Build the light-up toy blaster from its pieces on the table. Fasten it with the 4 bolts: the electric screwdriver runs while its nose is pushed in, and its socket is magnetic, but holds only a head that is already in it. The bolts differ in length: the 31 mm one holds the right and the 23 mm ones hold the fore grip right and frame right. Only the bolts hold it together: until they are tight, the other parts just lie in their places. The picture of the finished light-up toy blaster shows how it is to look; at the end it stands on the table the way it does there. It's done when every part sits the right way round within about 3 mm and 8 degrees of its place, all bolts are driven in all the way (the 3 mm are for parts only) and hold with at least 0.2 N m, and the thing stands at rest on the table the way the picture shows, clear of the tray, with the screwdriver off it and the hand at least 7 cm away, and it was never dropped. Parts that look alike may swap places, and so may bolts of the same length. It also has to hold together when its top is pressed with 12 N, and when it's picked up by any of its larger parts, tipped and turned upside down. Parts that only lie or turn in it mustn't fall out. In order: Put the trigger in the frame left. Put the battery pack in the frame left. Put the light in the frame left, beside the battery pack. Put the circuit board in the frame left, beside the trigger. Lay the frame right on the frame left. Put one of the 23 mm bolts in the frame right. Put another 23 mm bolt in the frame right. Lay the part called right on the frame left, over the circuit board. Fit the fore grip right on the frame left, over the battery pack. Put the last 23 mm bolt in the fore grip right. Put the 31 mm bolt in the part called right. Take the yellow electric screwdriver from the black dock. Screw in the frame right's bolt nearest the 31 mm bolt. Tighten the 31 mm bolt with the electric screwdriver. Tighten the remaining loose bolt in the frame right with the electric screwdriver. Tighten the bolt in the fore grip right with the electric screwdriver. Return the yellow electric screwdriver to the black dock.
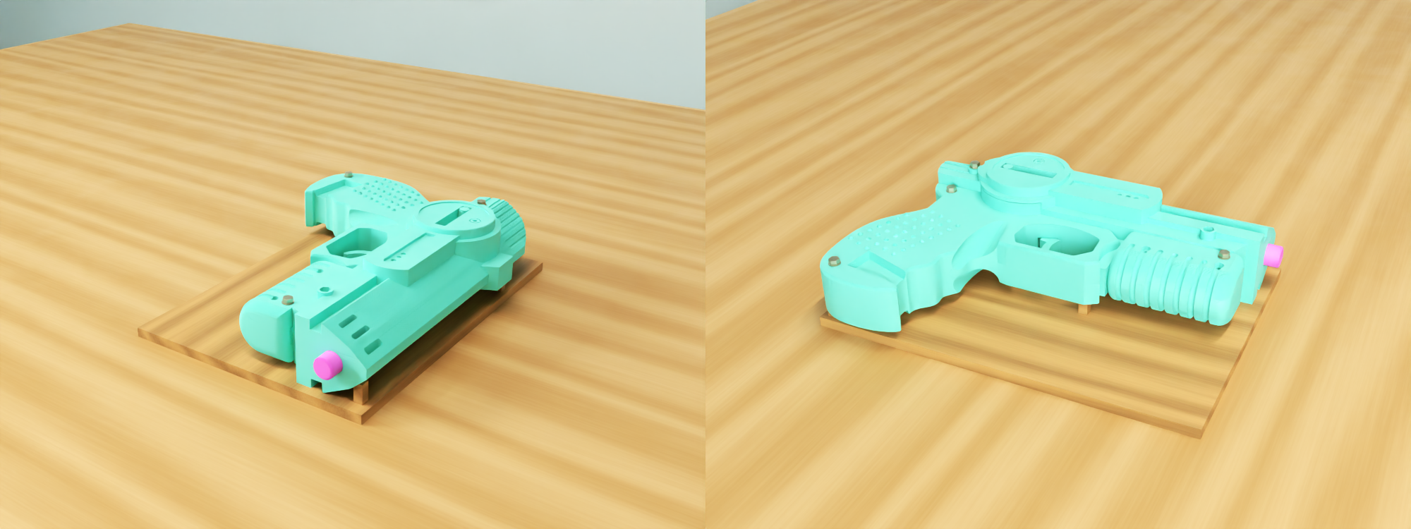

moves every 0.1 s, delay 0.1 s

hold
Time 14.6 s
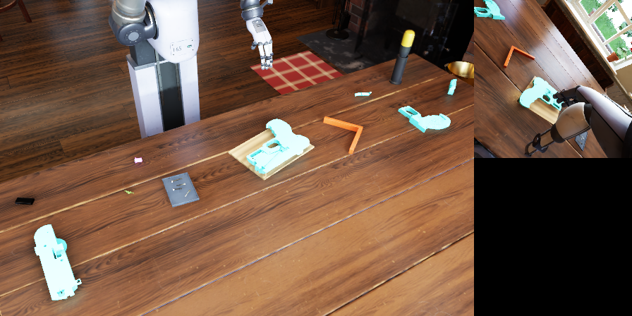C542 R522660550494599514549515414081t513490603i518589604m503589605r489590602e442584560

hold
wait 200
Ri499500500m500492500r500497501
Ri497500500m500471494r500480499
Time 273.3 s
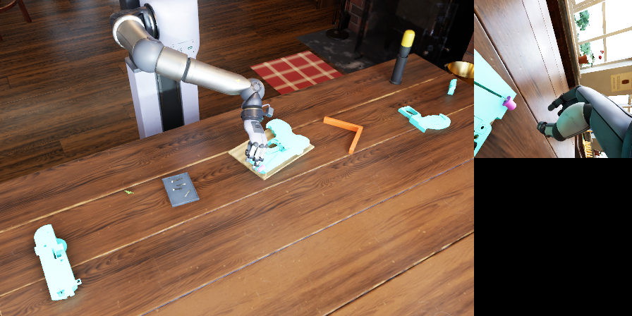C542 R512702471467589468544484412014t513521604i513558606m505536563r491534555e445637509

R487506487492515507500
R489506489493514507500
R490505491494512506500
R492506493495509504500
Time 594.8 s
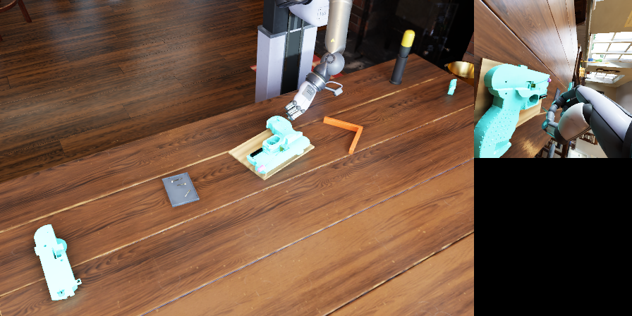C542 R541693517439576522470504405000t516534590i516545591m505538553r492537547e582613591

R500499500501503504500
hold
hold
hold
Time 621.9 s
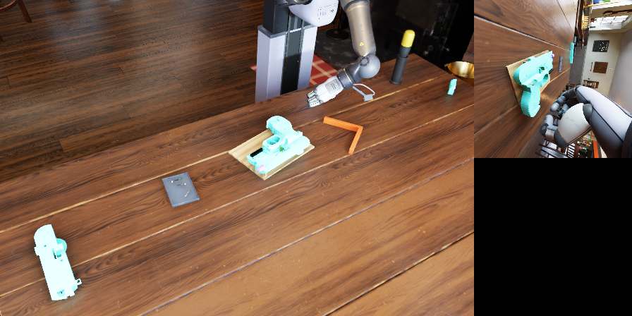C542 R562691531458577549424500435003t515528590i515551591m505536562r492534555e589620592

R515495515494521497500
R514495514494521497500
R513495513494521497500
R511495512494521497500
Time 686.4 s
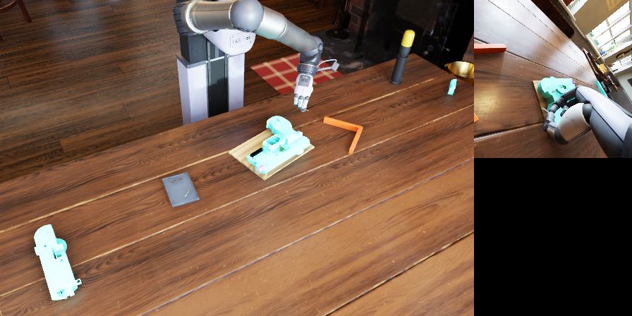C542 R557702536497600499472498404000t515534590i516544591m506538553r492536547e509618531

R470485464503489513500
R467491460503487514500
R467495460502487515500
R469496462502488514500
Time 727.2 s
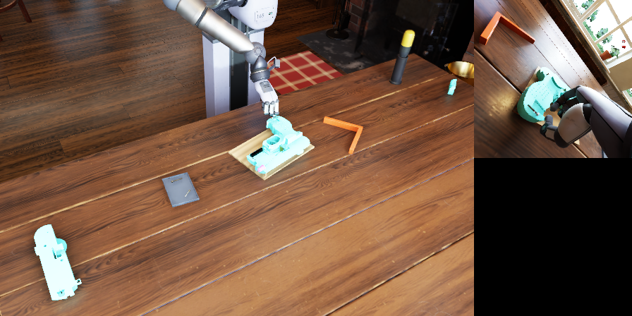C542 R531706535499600498544498410003t515528591i515551592m505537562r492534556e458621573

R506510503
R502507502
R501504501
hold
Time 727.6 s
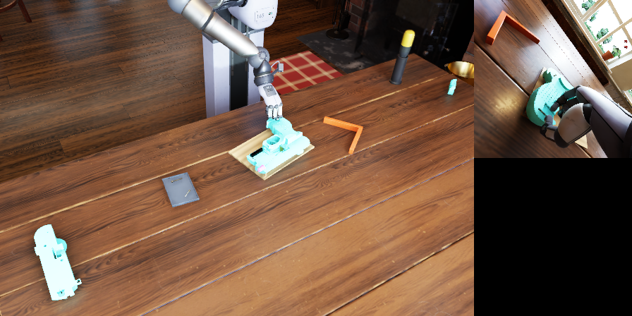C542 R534710536500600498544498410003t515528591i515551592m505537562r492534556e462622570

hold
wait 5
R500500501
R500501501
R500502501
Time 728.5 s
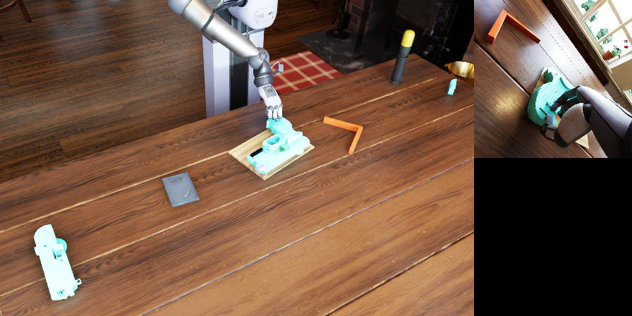C542 R534711536500600498544498410003t515528591i515551592m505537562r492534556e462623570

R501502500
R501502500
R501502501
R501502501
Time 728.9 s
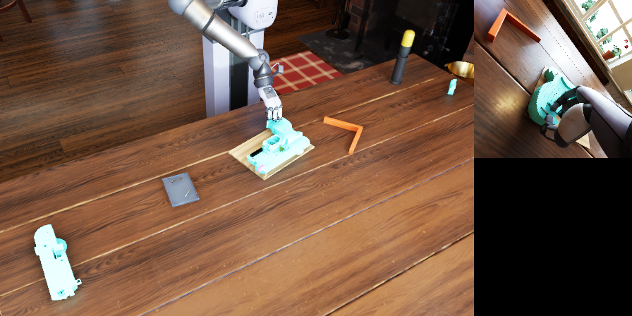C542 R534712536500600498544498410003t515528591i515551592m505537562r492534556e462623570

R501502501
R501503501
R501499501
hold
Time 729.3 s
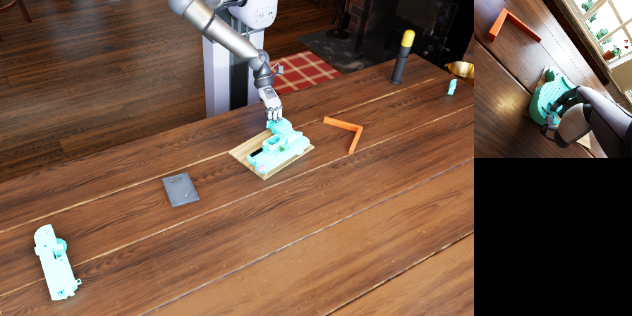C542 R534712536500600497544498410003t514528590i515551592m505537562r492534556e463623570

hold
hold
hold
hold
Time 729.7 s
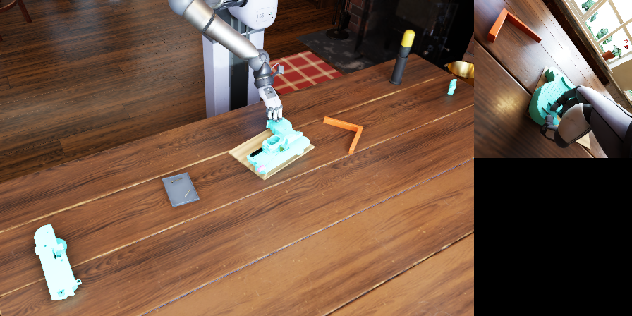C542 R534712536500600498544498410003t514528590i515551592m505537562r492534556e463623570

hold
hold
hold
R500500500t500503499i500497499m500500499r500500499
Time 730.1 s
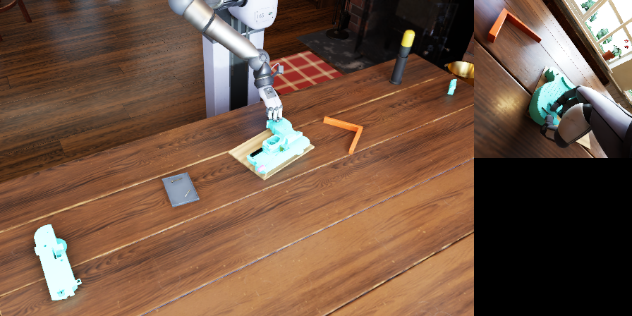C542 R534712536500600498544498410003t514528590i515551592m505537562r492534556e463623570

Rt500504498i500496498m500500497r500500497
Rt501505498i501496498
R501500501i501497499m500500497r500500498
Rt500503499m500500497r500500498
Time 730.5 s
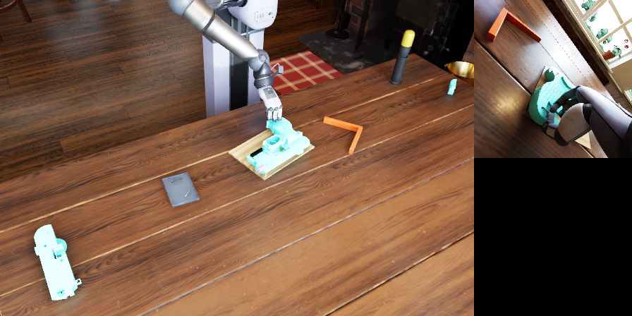C542 R534712536500600498544498410000t515532589i516547590m505537560r492534553e463623570

R501500501i500498500r500500498
Rt500501500m500500497r500500498
Rt500501500r500500498
R500501501t500502500r500501498
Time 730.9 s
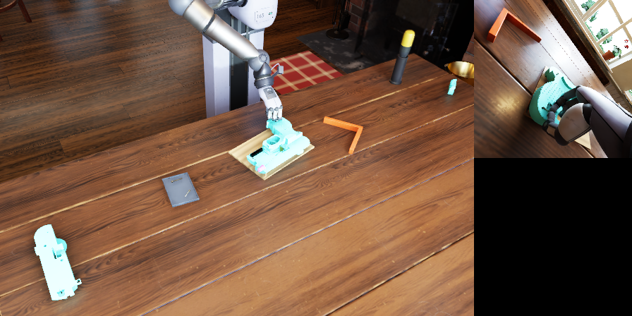C542 R534712536500600498544498410000t515534588i516546590m505537556r492534551e463623570

Rm500501499
R500500501r500501499
Ri500498500
hold
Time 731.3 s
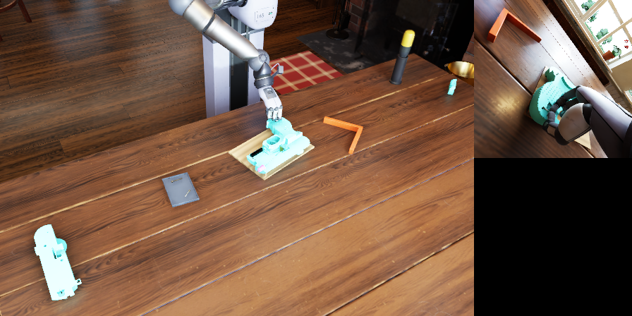C542 R534712536500600498544498410000t515534589i516546590m505538555r492535549e463623570

hold
hold
hold
hold
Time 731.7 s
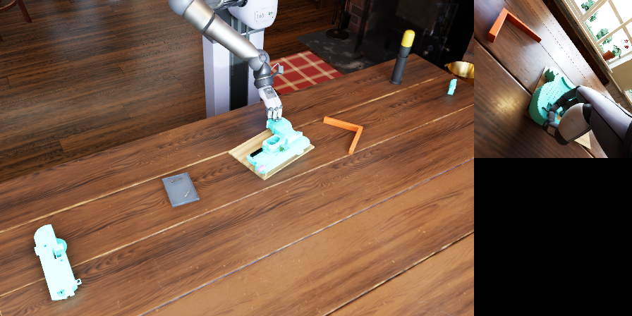C542 R534712536500600498544498410000t515534589i516546591m505538555r492535549e463623570

hold
hold
Re535463502
hold
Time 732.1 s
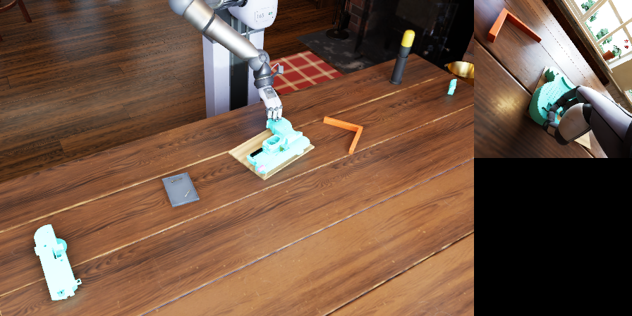C542 R534712536500600498544498410000t515534589i516546591m505538555r492535549e463623570

hold
hold
hold
R500500500
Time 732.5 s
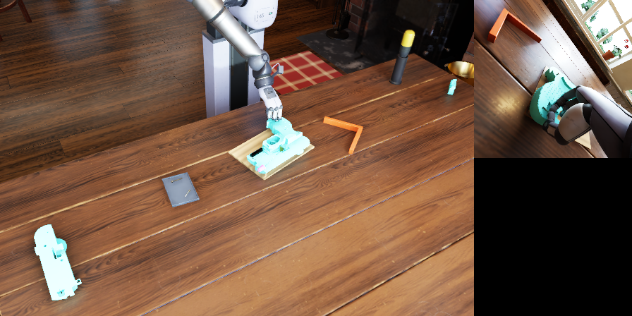C542 R534712536500600498544498410000t515534589i516546591m505538555r492535549e471614570

R501499500
R501497500i500497499
R501494500
R501490501t501503500
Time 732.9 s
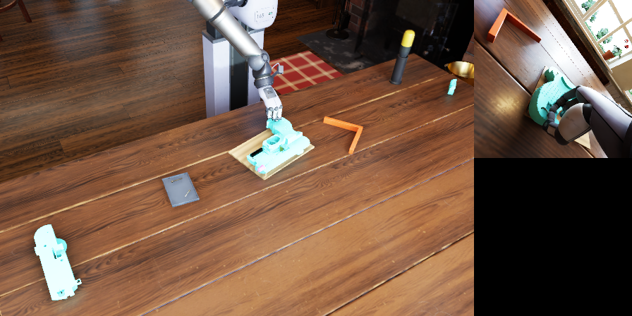C542 R534712536500600498544498410000t515534589i516545591m505538555r492535549e471613570

R501486501t501504499i501497498
R501480501m500500499r500501499
R501476501i501496497
R500473501r500501499e496481512
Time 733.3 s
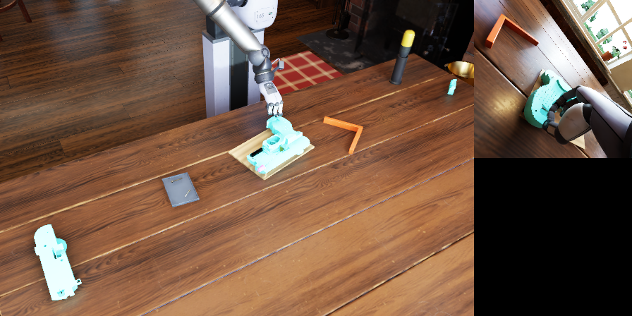C542 R534706536500600498544498410000t515535590i516546591m505538554r492536548e471610572

R500473502m500500499r500500499
R500480501
R501489501i501496498
hold
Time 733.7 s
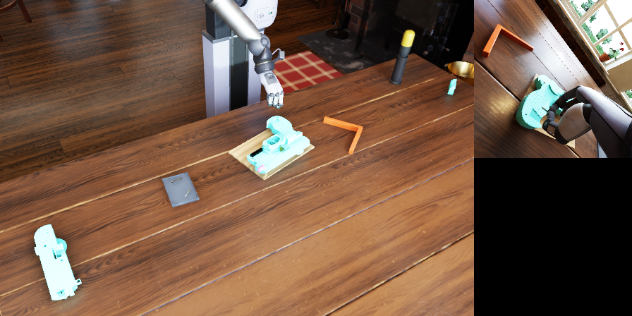C542 R534698537500600498544498410000t515535590i516545591m505538553r492536547e470603576

hold
hold
hold
hold
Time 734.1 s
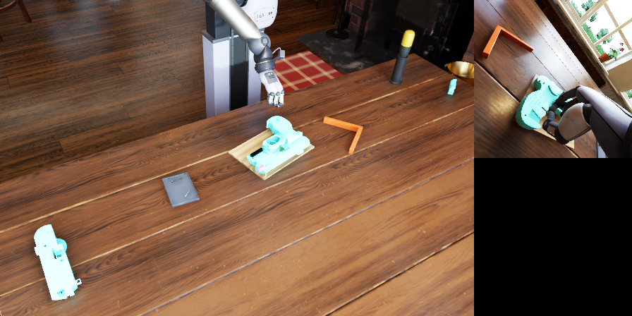C542 R534698537500600498544498410000t515535590i517545591m505538553r492536547e470603577

hold
hold
hold
hold
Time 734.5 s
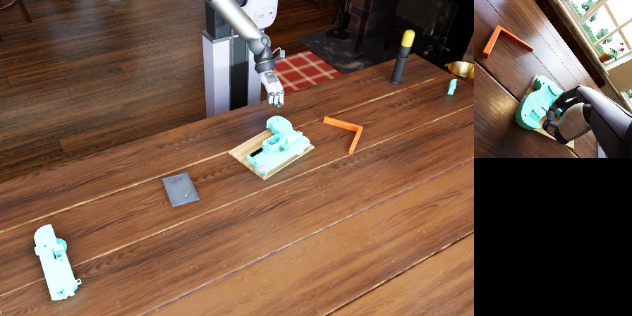C542 R534698537500600498544498410000t515535590i517545591m505538553r492536547e470603577

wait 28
R501499501500499501500
R501498500498497504500
R502497498496494507500
R504497497494491509500
